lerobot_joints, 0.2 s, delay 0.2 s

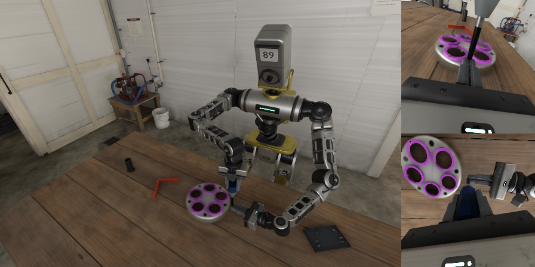R joints 87 10 -83 77 86 -95 52, 480 -3 204, 0 0 -100, -25 97 0, 33. L joints 37 22 -49 59 127 -65 80, 480 7 69, -3 -99 -17, -100 3 0, 2. Torso joints 411. Base. Camera 1021 246 854, -68 -50 -54, -55 83 -7
{"right_j1.pos": 86.7, "right_j2.pos": 10.5, "right_j3.pos": -83.5, "right_j4.pos": 76.9, "right_j5.pos": 85.6, "right_j6.pos": -95.1, "right_j7.pos": 51.6, "right_grip.pos": 30, "left_j1.pos": 36.8, "left_j2.pos": 21.6, "left_j3.pos": -48.9, "left_j4.pos": 59.2, "left_j5.pos": 126.9, "left_j6.pos": -65.3, "left_j7.pos": 79.5, "left_grip.pos": 2, "t1.pos": 410.6, "forward.pos": 0.0, "left.pos": 0.0, "turn_left.pos": 0.0}

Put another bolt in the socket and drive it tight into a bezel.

{"right_j1.pos": 86.8, "right_j2.pos": 10.6, "right_j3.pos": -83.3, "right_j4.pos": 77.2, "right_j5.pos": 85.6, "right_j6.pos": -95.1, "right_j7.pos": 51.9, "right_grip.pos": 21, "left_j1.pos": 36.7, "left_j2.pos": 21.6, "left_j3.pos": -48.8, "left_j4.pos": 59.4, "left_j5.pos": 127.1, "left_j6.pos": -65.3, "left_j7.pos": 79.4, "left_grip.pos": 0, "t1.pos": 410.7, "forward.pos": -0.1, "left.pos": 0.0, "turn_left.pos": 0.0}
